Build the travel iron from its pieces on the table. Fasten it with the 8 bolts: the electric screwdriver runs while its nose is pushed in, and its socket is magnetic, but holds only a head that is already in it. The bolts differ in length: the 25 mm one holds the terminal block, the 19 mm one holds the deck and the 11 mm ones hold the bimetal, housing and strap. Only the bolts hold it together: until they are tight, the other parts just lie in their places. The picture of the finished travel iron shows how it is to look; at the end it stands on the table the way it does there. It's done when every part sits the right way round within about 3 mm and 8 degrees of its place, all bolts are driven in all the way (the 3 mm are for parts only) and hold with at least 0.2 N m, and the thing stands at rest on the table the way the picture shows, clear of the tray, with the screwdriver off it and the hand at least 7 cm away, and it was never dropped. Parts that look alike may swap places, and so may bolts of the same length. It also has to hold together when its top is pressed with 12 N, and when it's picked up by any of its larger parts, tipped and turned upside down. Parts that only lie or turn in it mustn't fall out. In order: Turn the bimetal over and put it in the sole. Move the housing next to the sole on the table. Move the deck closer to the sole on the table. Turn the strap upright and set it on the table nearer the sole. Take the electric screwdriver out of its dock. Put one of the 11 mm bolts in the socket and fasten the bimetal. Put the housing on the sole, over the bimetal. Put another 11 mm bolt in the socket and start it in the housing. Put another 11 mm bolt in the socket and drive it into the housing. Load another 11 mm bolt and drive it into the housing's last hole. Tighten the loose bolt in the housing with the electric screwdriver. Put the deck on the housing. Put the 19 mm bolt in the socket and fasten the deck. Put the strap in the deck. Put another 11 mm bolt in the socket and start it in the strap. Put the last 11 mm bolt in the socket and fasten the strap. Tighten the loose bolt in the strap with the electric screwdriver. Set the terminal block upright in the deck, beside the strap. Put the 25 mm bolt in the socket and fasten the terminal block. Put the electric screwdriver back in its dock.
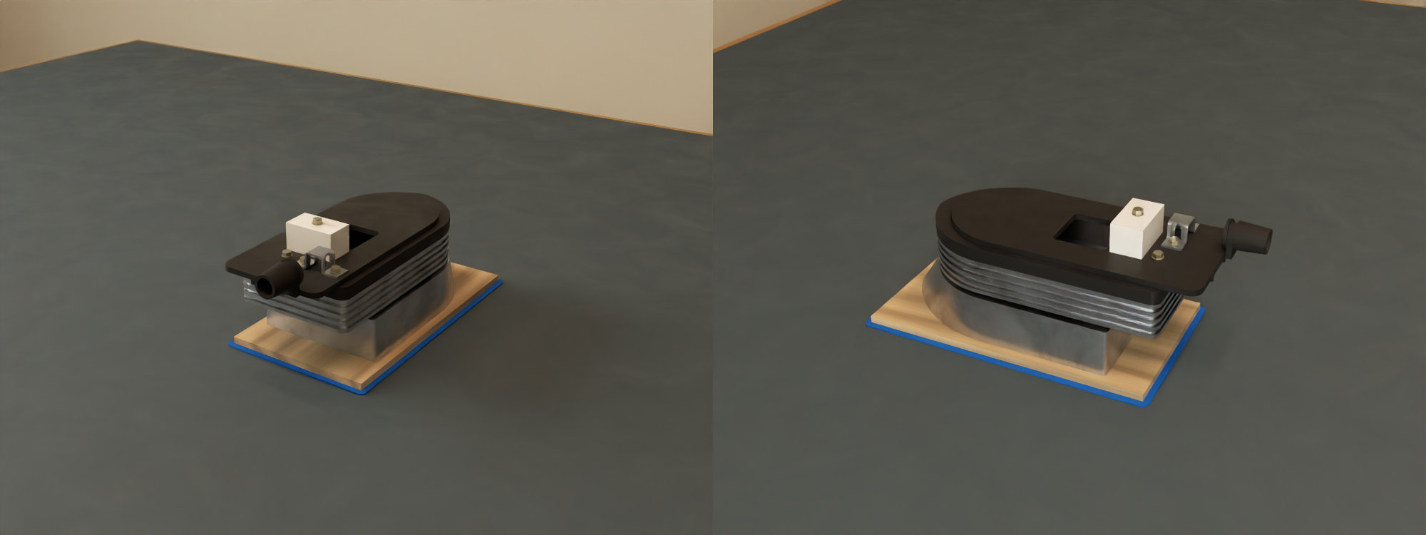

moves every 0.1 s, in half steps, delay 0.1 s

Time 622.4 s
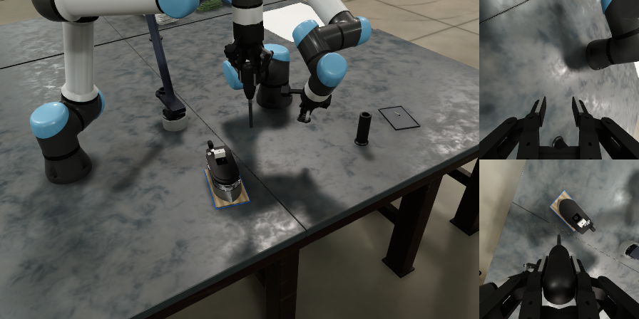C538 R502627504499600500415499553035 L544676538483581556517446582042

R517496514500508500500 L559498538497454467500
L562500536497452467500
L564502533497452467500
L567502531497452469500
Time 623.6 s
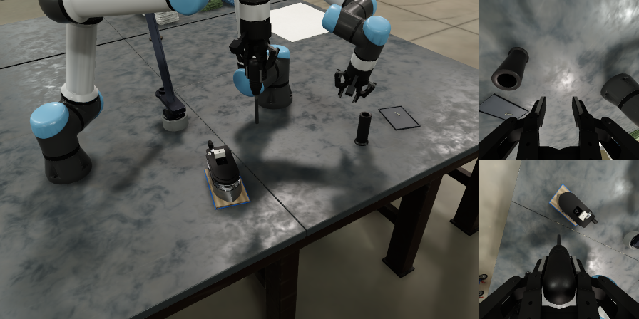C538 R506626507499600500418499557035 L586676561490594533408478533042

L560498532495446478500
L561500530495446478500
L561502530494446480500
L561500530494446482500
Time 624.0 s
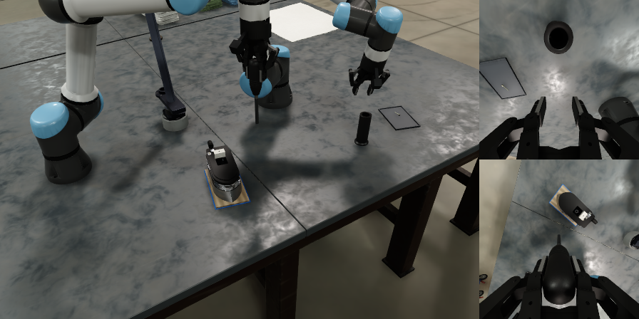C538 R506626507499600500418499557035 L599676568492597525400494493042

L565500531491446484500
L571500532491446486500
L574512537490456488500
L578528544488468489460
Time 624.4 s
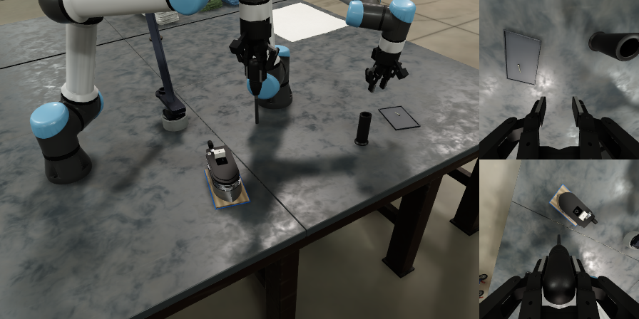C538 R506626507499600500418499557035 L614676575494599516411502454042

L578548546485488493460
L571560540487508495460
L566566535487522495500
L560570532488530497508
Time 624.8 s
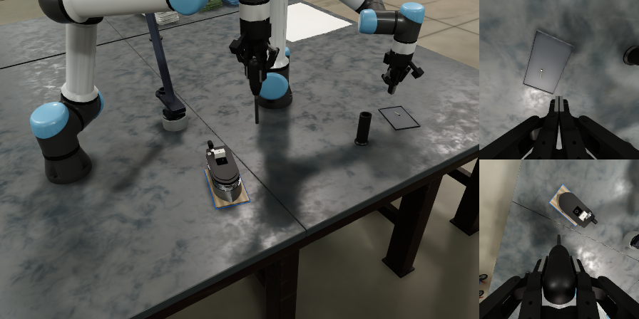C538 R506626507499600500418499557035 L630687585498600506414501449000

L548568525490528498500
L531564515495518497500
L517556508497510497500
L506544501
